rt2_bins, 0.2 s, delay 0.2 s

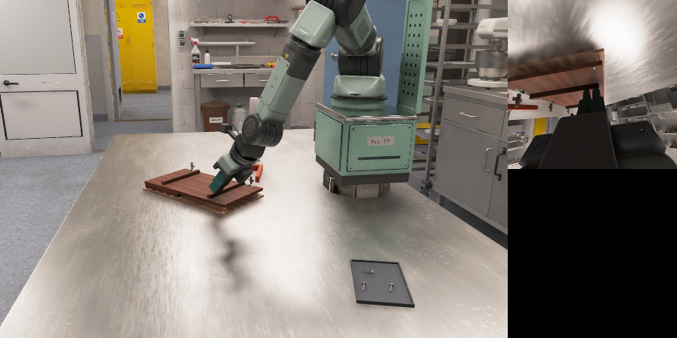R 427 104 60, 45 -48 -75, 73 69 -1, 6. Camera 513 1210 443, -16 -94 -29, -99 16 0

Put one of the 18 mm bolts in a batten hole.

0 128 128 127 127 128 129 246
